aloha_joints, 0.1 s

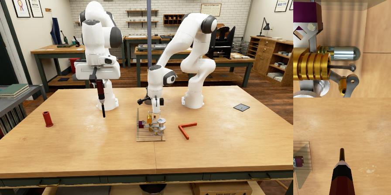R joints 7 -12 5 125 0 67 11, 536 -265 379, 0 -1 -100, 0 -100 1, 28. L joints 6 9 39 143 -12 30 -33, 385 14 139, 1 0 -100, -100 -1 -1, 17. Camera 1300 -54 674, -90 2 -43, 2 100 -1
[0.107, 0.166, 0.686, 2.488, -0.217, 0.527, -0.580, 0.22, 0.114, -0.217, 0.080, 2.189, 0.009, 1.172, 0.189, 0.35]

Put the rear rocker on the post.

[0.106, 0.172, 0.686, 2.486, -0.214, 0.530, -0.584, 0.10, 0.114, -0.218, 0.080, 2.187, 0.007, 1.174, 0.190, 0.00]
